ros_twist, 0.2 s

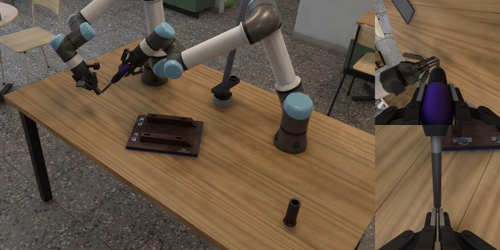R 463 -410 871, -29 50 -82, 87 50 0, 2. L 388 -287 995, 35 -57 -74, -2 78 -62, 31. Camera 1465 943 1866, -63 -50 -59, -64 77 4

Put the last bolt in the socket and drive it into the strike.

right_twist: {linear: {x: 0.000, y: 0.000, z: 0.000}, angular: {x: 0.00, y: 0.00, z: 0.00}}
right_gripper: {position: 0.000}
left_twist: {linear: {x: -0.001, y: 0.004, z: 0.005}, angular: {x: 0.23, y: -0.35, z: -0.46}}
left_gripper: {position: 0.021}
